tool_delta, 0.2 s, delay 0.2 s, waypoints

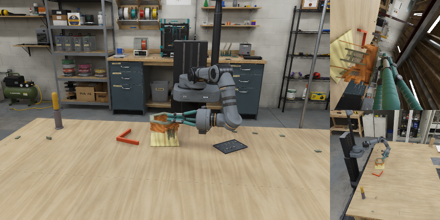R 26 441 1140, -96 5 27, -26 -50 -83, 8. Base. Camera 595, 0 33 94, 100 0 0

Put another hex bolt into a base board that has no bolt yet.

R501500500500500500498 B500500500
